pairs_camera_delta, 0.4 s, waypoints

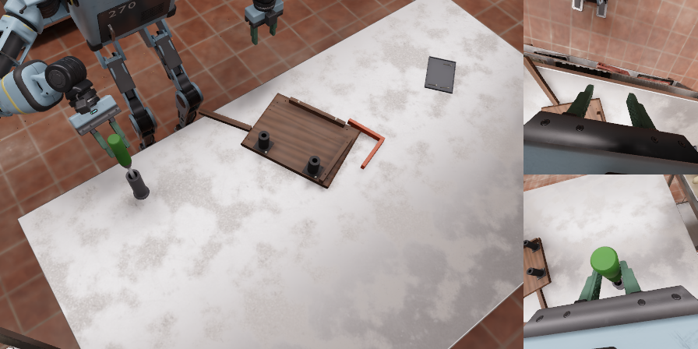R -360 -66 1115, 46 81 38, -75 58 -32, 33. L 6 -443 1421, -1 48 87, 81 -51 29, 60. Base. Camera 1961, 1 -48 -88

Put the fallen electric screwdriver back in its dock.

R: position x=-1 y=+12 z=+23 rotation rx=-0.1 ry=-0.1 rz=+0.1 grip=-33 | L: position x=+0 y=+0 z=+0 | base forward=+0 left=+0 turn_left=+0.0
